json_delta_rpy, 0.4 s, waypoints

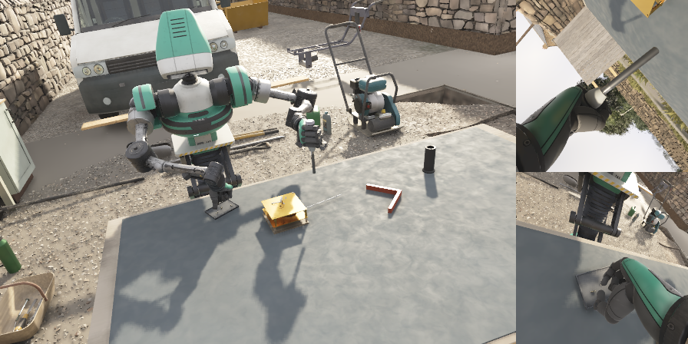R 464 -26 793, 0 -17 -98, -92 39 -7, 3, tips 18 34 106, 19 60 108, 6 43 74, -10 40 66, -22 39 59. L 629 376 1034, 77 64 -2, -64 77 6, 0, tips 35 -65 102, 20 -38 68, 5 -37 68, -9 -32 64, -22 -31 61. Base. Camera 1677 -82 1563, -86 17 -47, 26 95 -14

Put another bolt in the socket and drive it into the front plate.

{"right": {"position": {"x": 0.1, "y": -3.3, "z": -12.3}, "rotation": {"roll": 0.0, "pitch": 0.0, "yaw": 1.2}, "grip": 0.04, "thumb": {"thumb_x": -1.0, "thumb_y": -1.0, "thumb_z": 0.0}, "index": {"index_x": -1.0, "index_y": 1.0, "index_z": 0.0}, "middle": {"middle_x": -0.1, "middle_y": -0.1, "middle_z": -0.2}, "ring": {"ring_x": 0.0, "ring_y": -0.3, "ring_z": -0.2}, "little": {"little_x": 0.3, "little_y": 0.0, "little_z": -0.4}}, "left": {"position": {"x": -0.4, "y": -0.2, "z": 0.5}, "rotation": {"roll": -0.2, "pitch": 0.2, "yaw": 0.0}, "thumb": {"thumb_x": -0.9, "thumb_y": -4.1, "thumb_z": -2.1}, "index": {"index_x": 0.9, "index_y": -6.1, "index_z": -12.9}, "middle": {"middle_x": 0.1, "middle_y": -6.0, "middle_z": -11.0}, "ring": {"ring_x": -1.4, "ring_y": -9.1, "ring_z": -9.9}, "little": {"little_x": -0.7, "little_y": -11.0, "little_z": -13.1}}}
